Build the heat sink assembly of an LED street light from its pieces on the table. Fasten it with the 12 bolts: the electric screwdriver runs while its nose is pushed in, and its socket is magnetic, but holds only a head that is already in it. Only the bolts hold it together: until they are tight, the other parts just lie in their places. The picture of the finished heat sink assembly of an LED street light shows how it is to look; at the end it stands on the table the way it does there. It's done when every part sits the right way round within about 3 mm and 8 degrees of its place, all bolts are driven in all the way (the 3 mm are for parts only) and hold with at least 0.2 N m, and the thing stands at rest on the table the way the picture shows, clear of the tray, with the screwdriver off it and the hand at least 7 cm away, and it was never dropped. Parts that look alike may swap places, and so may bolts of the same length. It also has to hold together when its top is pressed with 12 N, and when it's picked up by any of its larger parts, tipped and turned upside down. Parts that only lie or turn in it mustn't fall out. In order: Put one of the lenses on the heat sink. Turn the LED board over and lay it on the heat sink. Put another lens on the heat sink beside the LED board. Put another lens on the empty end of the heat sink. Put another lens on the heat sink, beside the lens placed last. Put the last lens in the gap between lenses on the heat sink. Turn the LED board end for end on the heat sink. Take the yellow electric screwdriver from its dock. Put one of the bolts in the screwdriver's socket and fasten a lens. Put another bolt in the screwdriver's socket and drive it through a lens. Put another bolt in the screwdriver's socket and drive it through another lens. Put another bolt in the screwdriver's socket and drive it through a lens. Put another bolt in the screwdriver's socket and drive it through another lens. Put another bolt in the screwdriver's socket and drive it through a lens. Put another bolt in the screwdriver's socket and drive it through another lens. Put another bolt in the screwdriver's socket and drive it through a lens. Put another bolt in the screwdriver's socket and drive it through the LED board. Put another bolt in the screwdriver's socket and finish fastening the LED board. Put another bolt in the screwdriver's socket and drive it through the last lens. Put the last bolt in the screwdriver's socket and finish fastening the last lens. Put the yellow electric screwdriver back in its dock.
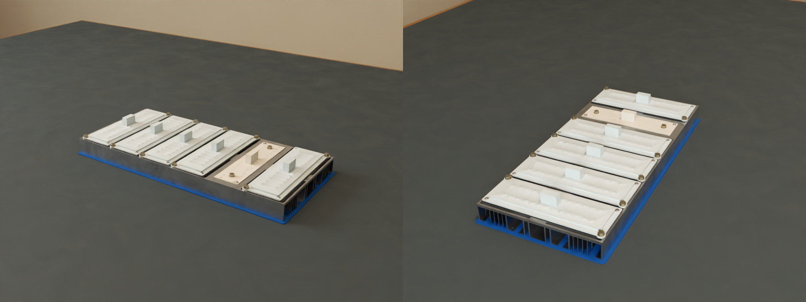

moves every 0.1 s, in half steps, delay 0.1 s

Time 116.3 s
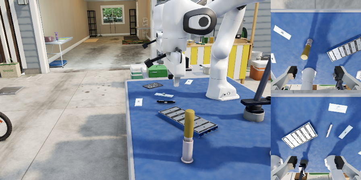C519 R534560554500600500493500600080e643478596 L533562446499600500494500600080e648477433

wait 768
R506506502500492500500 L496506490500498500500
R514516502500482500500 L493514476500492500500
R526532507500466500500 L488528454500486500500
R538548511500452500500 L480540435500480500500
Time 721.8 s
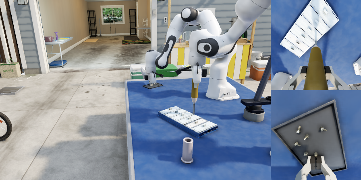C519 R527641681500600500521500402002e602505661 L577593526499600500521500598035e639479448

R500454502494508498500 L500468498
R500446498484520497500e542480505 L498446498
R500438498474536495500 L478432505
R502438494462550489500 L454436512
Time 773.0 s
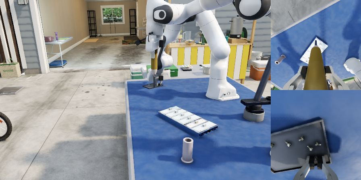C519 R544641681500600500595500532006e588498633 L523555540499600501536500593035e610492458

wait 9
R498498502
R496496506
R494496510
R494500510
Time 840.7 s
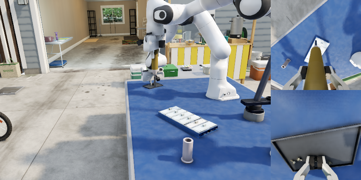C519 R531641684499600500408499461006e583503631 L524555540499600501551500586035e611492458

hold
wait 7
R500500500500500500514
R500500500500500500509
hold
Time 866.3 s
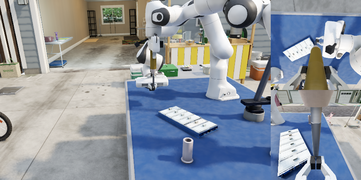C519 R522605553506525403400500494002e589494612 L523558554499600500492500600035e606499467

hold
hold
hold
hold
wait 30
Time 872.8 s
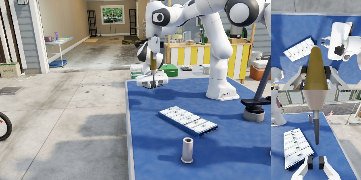C519 R524603562506527404400507496012e591493614 L523558551499600500492500600035e607498466

R546494574526520445500 L534520437
R552496574528524441500 L544530429
R550498574528526441500 L551536424
R548498574528528441500 L553540420
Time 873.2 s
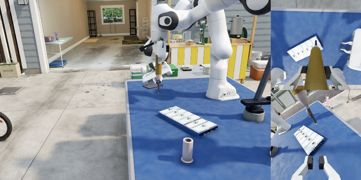C519 R534602577504541409412545516012e602486615 L531563537498600500492499600035e615489457

R544496573528530443500 L553540420
R540496575528532445500 L555542420
R533498579528534447497 L555542422
R527496581528538449500 L553544424
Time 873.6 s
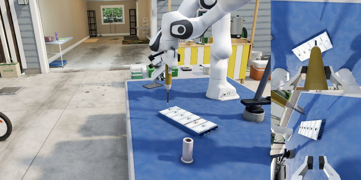C519 R543602593505556417445571545012e613481616 L542573520498600501492499600035e628482448

R523496583528540451507 L546546435
R519498587530542451500 L534548453
R517502591528544453500 L519544471
R513500592528546455500 L508532486
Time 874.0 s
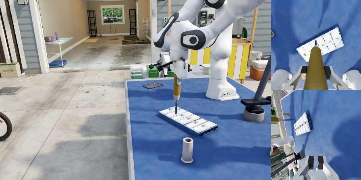C519 R548601611504570429491571569009e622479617 L550583507498600500492500600035e636479444

R509502592527548457500 L504518496
R503504590527550461500
R501510588527552463500
R497516586527554465500
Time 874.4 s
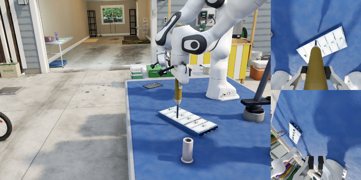C519 R550602631503581441539553575009e625478619 L551587506499600500492500600035e635479444

R493520586527556467500
R489524582527558469500
R483528579527560473500
R479534577527560475500
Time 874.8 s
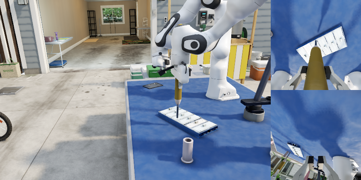C519 R549606648503590456578525557009e622479622 L551587506499600500492500600035e635479444

R475538579527562479500
R471544577525562481500
R468550573525564483500
R464552571526564487500
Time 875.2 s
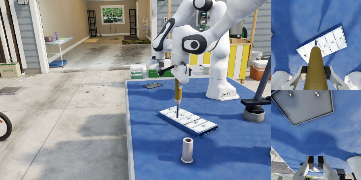C519 R544615665502596472598503517009e612483626 L551587506499600500492500600035e635479444

R464552569526564489500
R466552569526564493500
R468554565524562495500
R468552561522556497500
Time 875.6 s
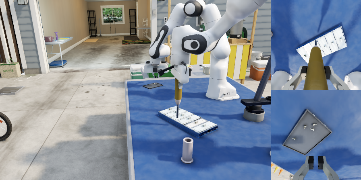C519 R537626680501599489595495469009e598490630 L551587506499600500492500600035e635479444

R472546553518546501500
R483530533514530502500
R492516514508516502500
R494506502
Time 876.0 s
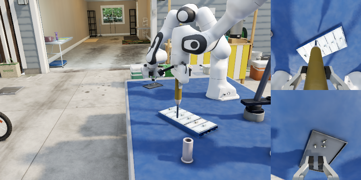C519 R533633689501600499581499442009e587499631 L551587506499600500492500600035e635479444

hold
hold
hold
hold
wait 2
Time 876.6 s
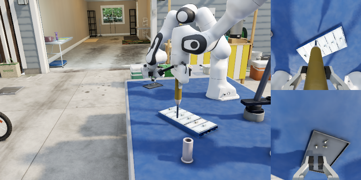C519 R533634689500600500581500441009e586499631 L551587506499600500492500600035e635479444

hold
hold
hold
hold
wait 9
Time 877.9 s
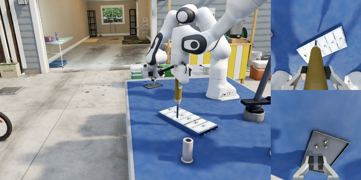C519 R533634689500600500581500441009e586499631 L551587506499600500492500600035e635479444

hold
hold
hold
hold
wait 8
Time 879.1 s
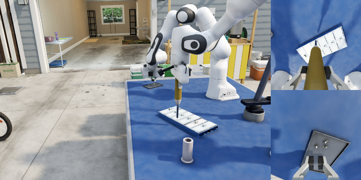C519 R533634689500600500581500441009e586499631 L551587506499600500492500600035e635479444

hold
hold
hold
hold
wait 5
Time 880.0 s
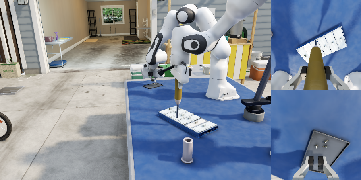C519 R533634689500600500581500441009e586499631 L551587506499600500492500600035e635479444

hold
hold
hold
hold
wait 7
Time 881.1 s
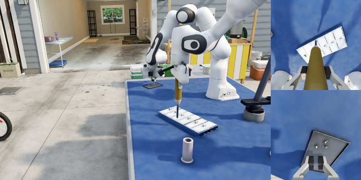C519 R533634689500600500581500441009e586499631 L551587506499600500492500600035e635479444

hold
hold
hold
hold
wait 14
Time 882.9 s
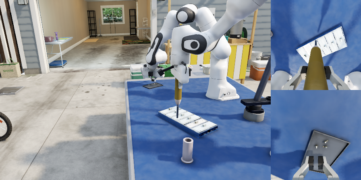C519 R533634689500600500581500441009e586499631 L551587506499600500492500600035e635479444

hold
hold
hold
hold
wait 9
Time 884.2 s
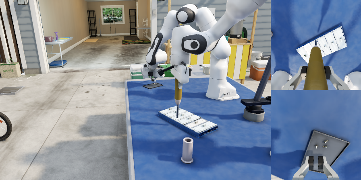C519 R533634689500600500581500441009e586499631 L551587506499600500492500600035e635479444

hold
hold
hold
hold
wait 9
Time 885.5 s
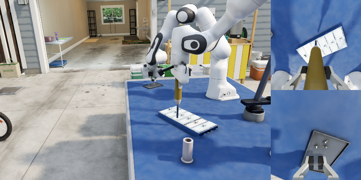C519 R533634689500600500581500441009e586499631 L551587506499600500492500600035e635479444

hold
hold
hold
hold
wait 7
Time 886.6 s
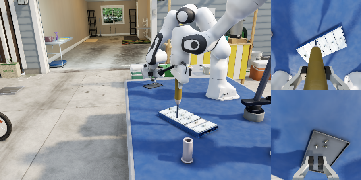C519 R533634689500600500581500441009e586499631 L551587506499600500492500600035e635479444

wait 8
L502504502
L504510502
L506512502
L502510502
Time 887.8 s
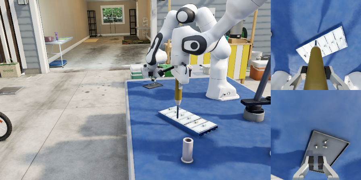C519 R533634689500600500581500441009e586499631 L551588507499600500492500600035e635479444

L500506502
L500504500
L500502500
L500504500
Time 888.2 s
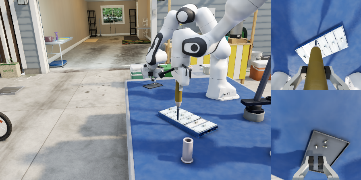C519 R533634689500600500581500441009e586499631 L552590507499600500492500600035e634479445

L500502500
hold
hold
hold
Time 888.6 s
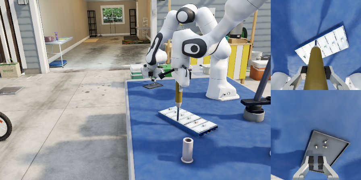C519 R533634689500600500581500441009e586499631 L552591507499600500492500600035e633479445

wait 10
R500504500 L500500500
R502516498 L500506500
R502526498 L498512498
R500526500 L498514498
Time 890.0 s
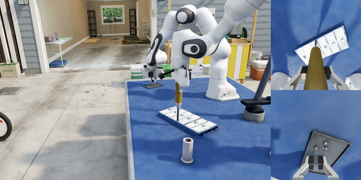C519 R533636689500600500581500441009e585500631 L552592507499600500492500600035e633480445

R498520500 L500516498
R500514498
R500508500
R500508502 L502512500
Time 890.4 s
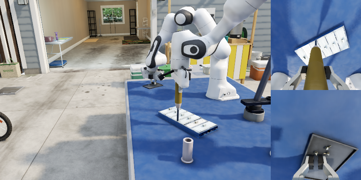C519 R533640689500600500581500441009e583503632 L552592507499600500492500600035e632480445

hold
R500504500
R500500500
hold
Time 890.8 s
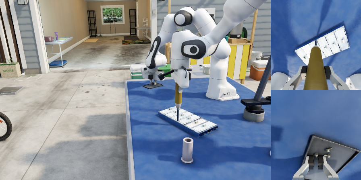C519 R533641689500600500581500441009e582504633 L552593507499600499492501600035e632480445

R500500500500500500497
hold
L502512498
R500500500500500498497
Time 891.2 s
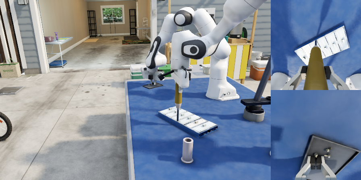C519 R533641689500600500581500441002e582504633 L552593507499600499492500600035e632480445

hold
hold
R500500500500500502507
R500500500
